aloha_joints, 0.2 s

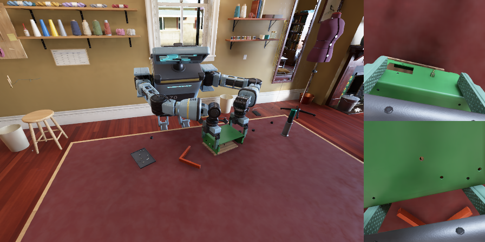R joints 115 -9 -88 61 -98 93 -35, 531 100 84, 1 -5 -100, 97 26 -1, 110. L joints 114 61 -88 112 -95 90 -24, 472 317 83, -2 5 -100, 97 26 -1, 110. Torso joints 356. Base. Camera 1254 -239 688, -84 20 -51, 23 97 0
[1.990, 1.061, -1.534, 1.954, -1.662, 1.579, -0.416, 1.00, 2.007, -0.165, -1.532, 1.057, -1.709, 1.617, -0.612, 1.00, 0.356, 0.000, 0.000, 0.000]

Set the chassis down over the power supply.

[1.966, 1.051, -1.538, 1.954, -1.679, 1.545, -0.412, 1.00, 1.985, -0.175, -1.541, 1.059, -1.719, 1.586, -0.585, 1.00, 0.356, 0.000, 0.000, 0.000]
